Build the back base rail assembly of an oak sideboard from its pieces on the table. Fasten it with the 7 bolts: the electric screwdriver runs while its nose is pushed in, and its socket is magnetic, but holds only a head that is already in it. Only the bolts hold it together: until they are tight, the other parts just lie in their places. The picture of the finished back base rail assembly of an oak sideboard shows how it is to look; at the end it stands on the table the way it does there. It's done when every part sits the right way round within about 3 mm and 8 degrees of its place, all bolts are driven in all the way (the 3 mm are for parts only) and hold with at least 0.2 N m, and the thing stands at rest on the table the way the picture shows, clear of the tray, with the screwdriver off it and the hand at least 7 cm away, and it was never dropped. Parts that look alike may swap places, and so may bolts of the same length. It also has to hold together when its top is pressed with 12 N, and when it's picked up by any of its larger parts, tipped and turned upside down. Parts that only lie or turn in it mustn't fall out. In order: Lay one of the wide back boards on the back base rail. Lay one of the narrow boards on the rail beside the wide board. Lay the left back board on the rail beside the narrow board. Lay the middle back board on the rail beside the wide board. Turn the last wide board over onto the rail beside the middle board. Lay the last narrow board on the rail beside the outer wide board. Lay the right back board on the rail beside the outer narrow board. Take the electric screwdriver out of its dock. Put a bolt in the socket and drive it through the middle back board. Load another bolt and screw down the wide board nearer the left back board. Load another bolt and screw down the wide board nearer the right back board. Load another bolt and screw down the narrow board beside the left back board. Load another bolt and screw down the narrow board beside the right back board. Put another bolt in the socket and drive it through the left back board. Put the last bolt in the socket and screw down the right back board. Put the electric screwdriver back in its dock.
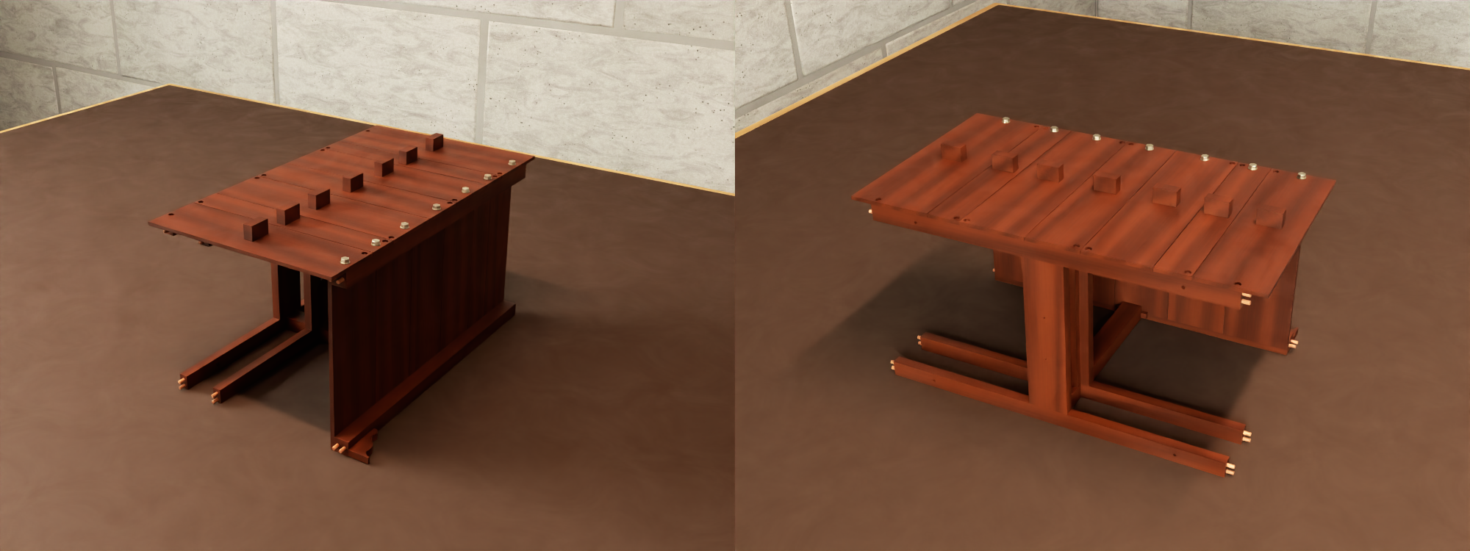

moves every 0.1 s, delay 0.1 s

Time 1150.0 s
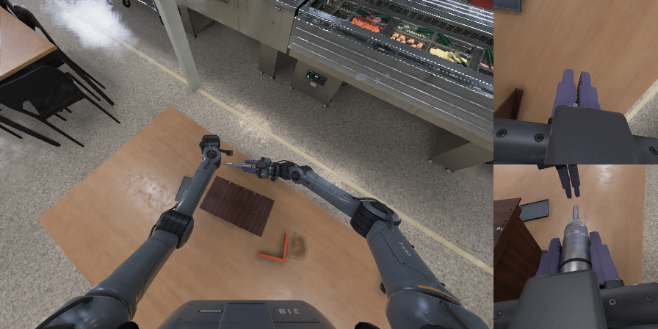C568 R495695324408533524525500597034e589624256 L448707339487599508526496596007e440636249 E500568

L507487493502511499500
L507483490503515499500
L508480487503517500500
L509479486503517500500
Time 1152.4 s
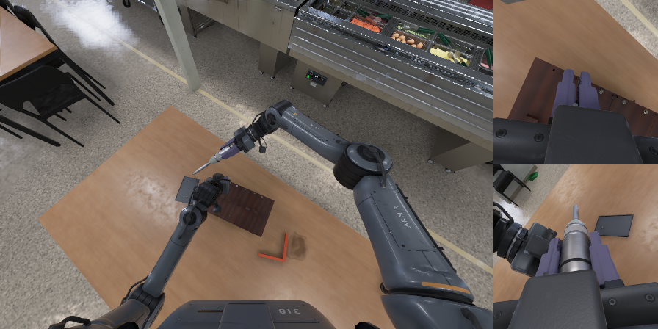C568 R473647319419540457473539588034e564589286 L473683304520586548598487483007e420647196 E500568

R492485484502496485500 L509505485508513503500
R493487488502498484500 L507509488507511502500
R493490491502499483500 L506513490505508501500
R495493493502501483500 L503514494503505501500
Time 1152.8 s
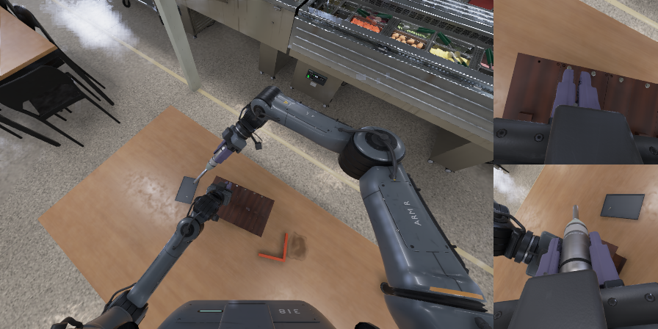C568 R470640312434559454476542588034e562578289 L476685298526581553593495463007e409644192 E500568

R496494494503502483500 L500511498
R496494496503503483500 L500507499501501500500
R496495497503503483500
R497497497505504484500
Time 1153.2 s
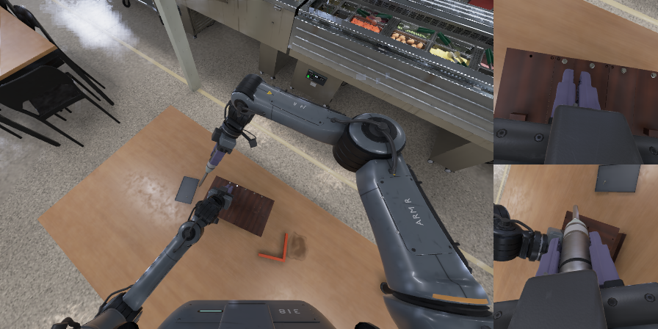C568 R467637309454579459492542590034e551567289 L477690296528579554591497458007e406643191 E500568

R498498497506504484500e479481498
R499500498507505485500e479478497 Le500500501
R498502499508505486500 L500500501
R500504498509505487500
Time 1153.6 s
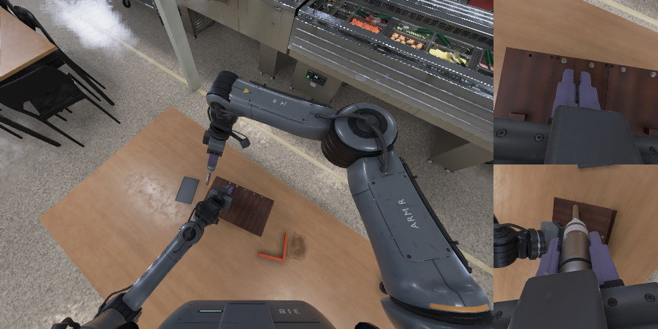C568 R465638307472592471507532594034e542561288 L477691296528579554591497458007e406645192 E500568

R499502499510505487500e480485495
R499505500511506488500e479483493 Le500500501
R499508499511506489500
R502511498510505491500
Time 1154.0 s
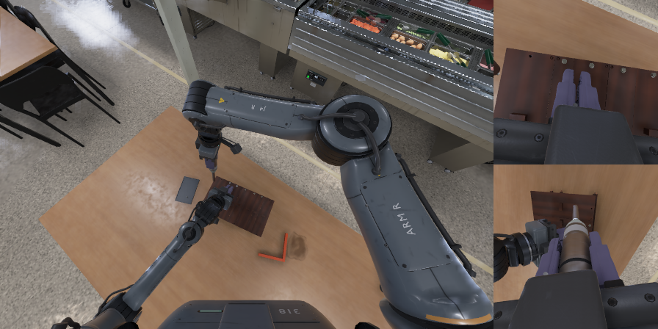C568 R464640306487598486519517597034e536555286 L477691296528579554591497458007e406644192 E500568

R501510500508504493500
R501510501505502495500
R500508500
R500504500
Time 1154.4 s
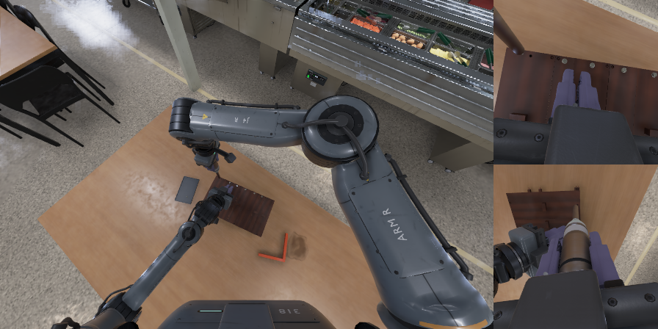C568 R464644306498600498525502597034e530555284 L477690296528579554591497458007e406643192 E500568

R500500501
hold
hold
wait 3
R500499500500501499500
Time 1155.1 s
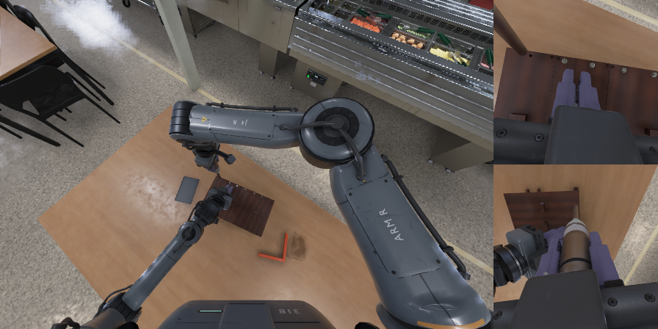C568 R464645306498600498525502597034e530555285 L477690296528579554591497458007e406643192 E500568

hold
hold
hold
hold
hold
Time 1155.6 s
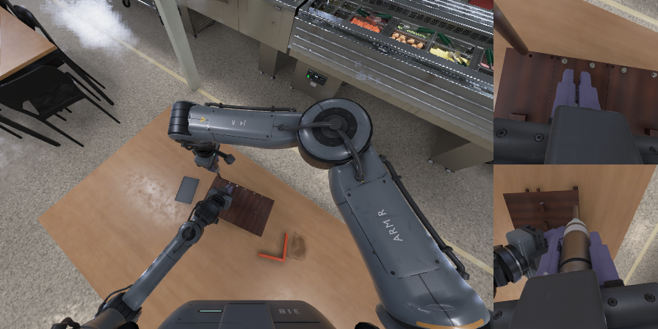C568 R464645306499600499526502596034e529555284 L477690296528579554591497458007e406643192 E500568

hold
hold
hold
hold
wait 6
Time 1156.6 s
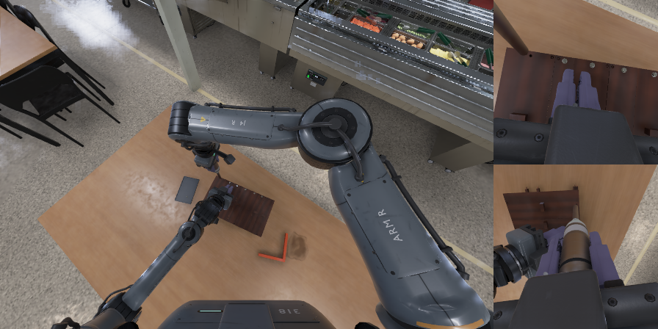C568 R464645306499600498526502596034e529555284 L477690296528579554591497458007e406643192 E500568

hold
hold
hold
hold
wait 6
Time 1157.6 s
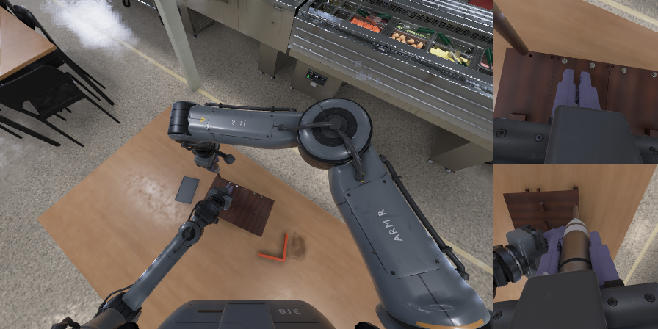C568 R464645306499600498526502596034e529555284 L477690296528579554591497458007e406643192 E500568

hold
hold
hold
hold
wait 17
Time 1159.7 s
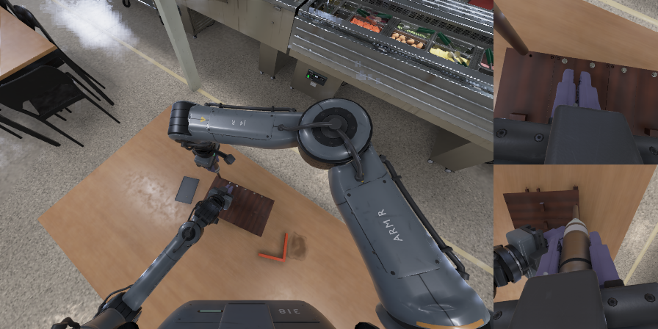C568 R464645306499600498526502596034e529555284 L477690296528579554591497458007e406643192 E500568

hold
hold
hold
hold
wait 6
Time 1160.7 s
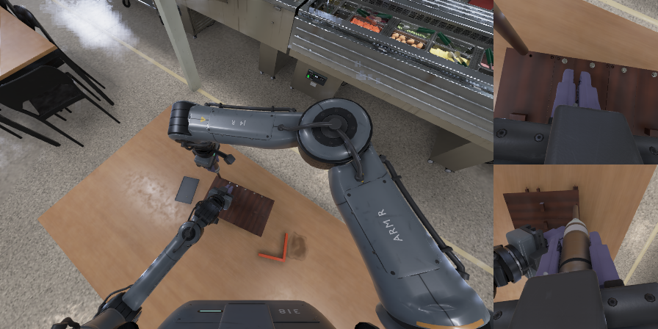C568 R464645306499600498526502596034e529555284 L477690296528579554591497458007e406643192 E500568

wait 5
R500501501
R501503501
R501505500
R501506501
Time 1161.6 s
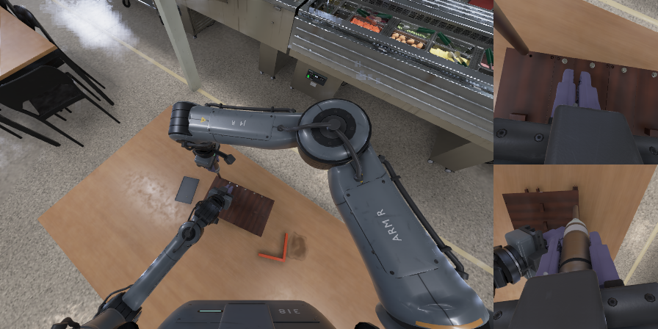C568 R464646306499600498526502596034e529556284 L477690296528579554591497458007e406643192 E500568

R501505501
R500502500
R500500500
R500500500
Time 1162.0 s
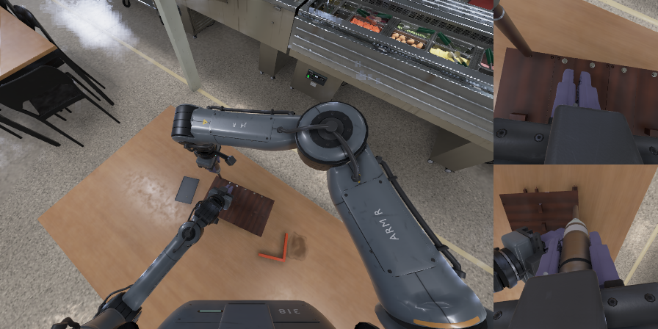C568 R465648306499600498526502596034e529557284 L477690296528579554591497458007e406643192 E500568

hold
R500500501
hold
hold
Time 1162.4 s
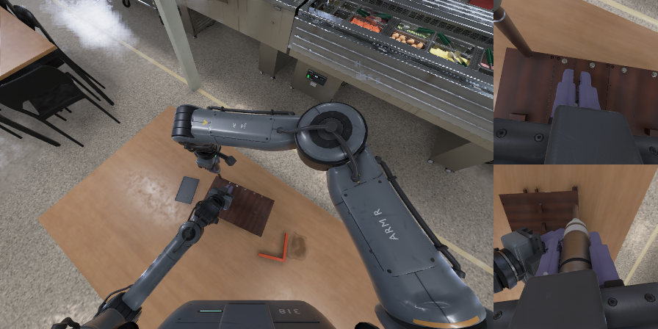C568 R465649306499600499526502596034e529558284 L477690296528579554591497458007e406643192 E500568

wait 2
R500499500
R500500500
hold
R500500500
R500500500
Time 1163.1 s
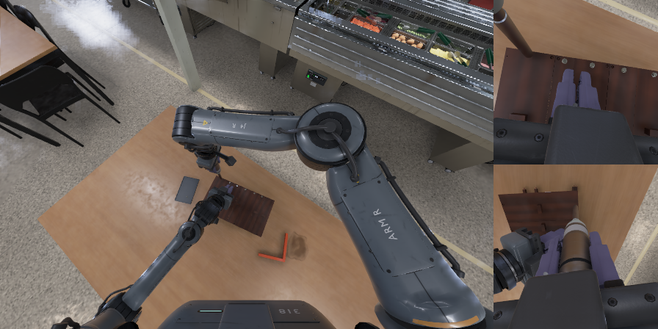C568 R465649306499600498526502596034e529558284 L477690296528579554591497458007e406643192 E500568

hold
hold
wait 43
L500501500
L500502500
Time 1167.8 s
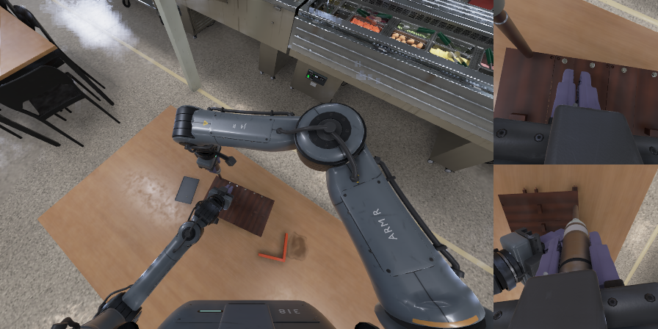C568 R465649306499600498526502596034e529558284 L477690296528579554591497458007e406643192 E500568

L500504500
L500506500
R500500500 L501505499
R500501500 L501503499
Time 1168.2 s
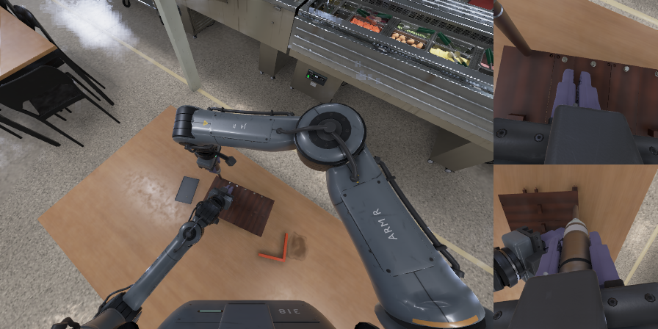C568 R465650306499600498526502596034e529558284 L477692296528579554591497458007e407643192 E500568

R500502500 L501503499
R500502500 L500502500
R500502500 L500502500
R500504500
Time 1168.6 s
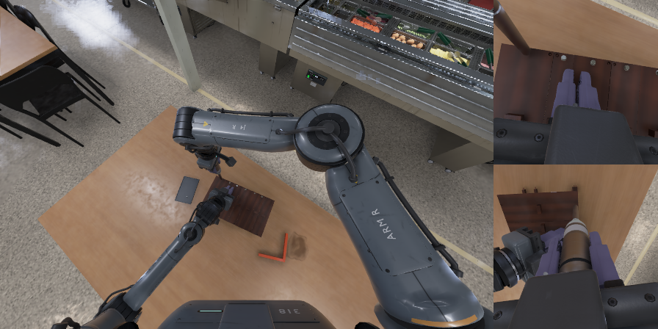C568 R465650306499600498526502596034e529559284 L478692296528579554591497458007e407643191 E500568

R500505500
hold
R500504500
hold
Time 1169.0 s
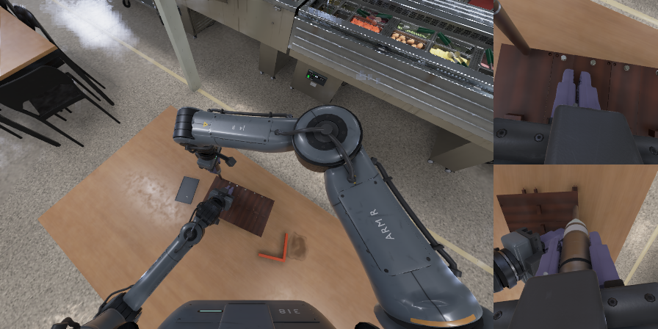C568 R465651306499600498526502596034e528559284 L478692296528579555591497458007e407643191 E500568

R500504499501500501500
hold
R500503500
hold
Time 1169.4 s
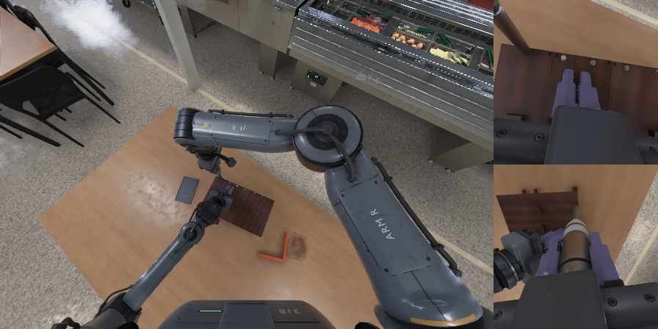C568 R465651306499600498526502596034e529559284 L478692296528579555591497458007e407643191 E500568

hold
hold
hold
R500503501
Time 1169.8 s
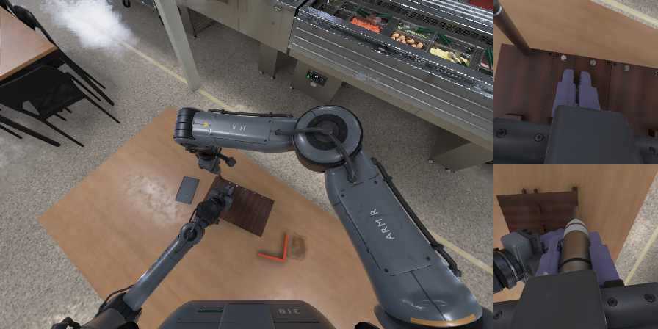C568 R465651306499600498526502596034e529559284 L478692296528579555591497458007e407643191 E500568

hold
R500504500
hold
hold
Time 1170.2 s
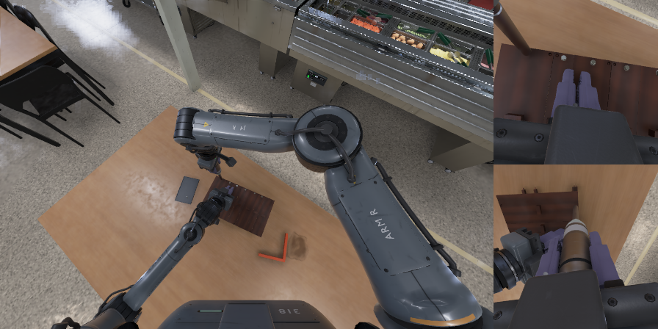C568 R465651306499600498526502596034e529559284 L478692296528579555591497458007e407643191 E500568

hold
R499503500
hold
R500503499
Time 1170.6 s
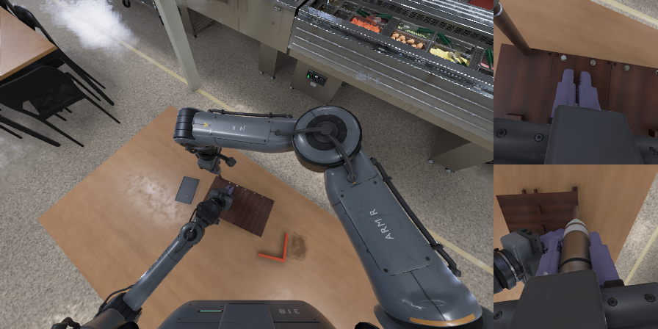C568 R464651306499600498526502596034e528559284 L478692296528579555591497458007e407643191 E500568

hold
R500503500
R500504501
hold
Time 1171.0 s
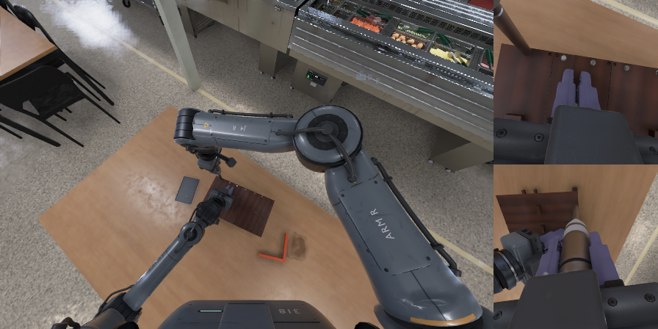C568 R465652306499600498526502596034e529560284 L478692296528579555591497458007e407643191 E500568

hold
hold
hold
R499503500
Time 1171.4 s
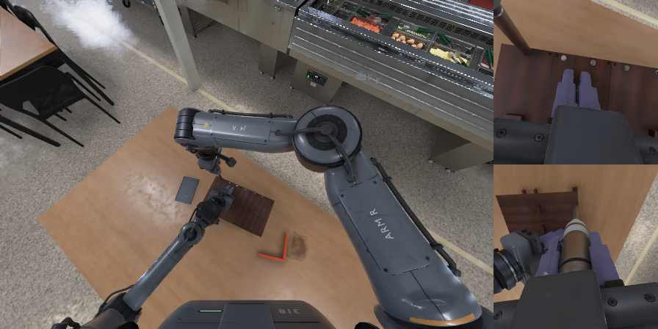C568 R465652306499600498526502596034e529560284 L478692296528579555591497458007e407643191 E500568

hold
R500504500
hold
hold
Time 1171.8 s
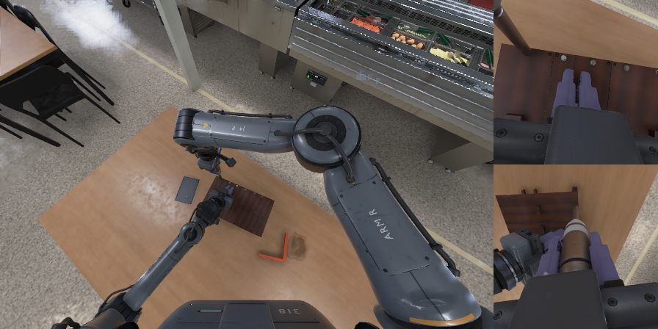C568 R465652306499600498526502596034e529560284 L478692296528579555591497458007e407643191 E500568

hold
hold
R500502500
hold
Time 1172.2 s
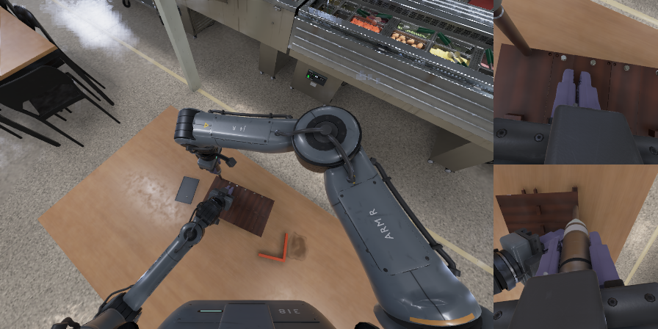C568 R465652306499600498526502596034e529560284 L478692296528579555591497458007e407643191 E500568

hold
hold
hold
hold
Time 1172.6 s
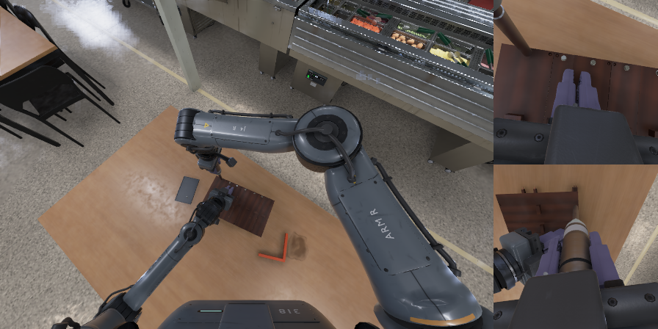C568 R465652306499600498525502597034e529560284 L478692296528579555591497458007e407643191 E500568

hold
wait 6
R500500500
R500499500e501496500
R500499500
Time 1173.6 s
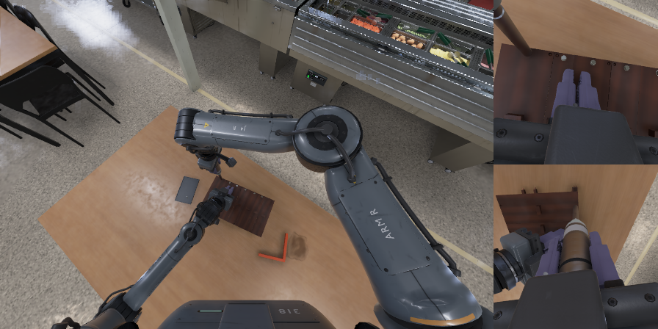C568 R465651306499600498526502596034e529559284 L478692296528579555591497458007e407643191 E500568

R499499500
hold
hold
hold
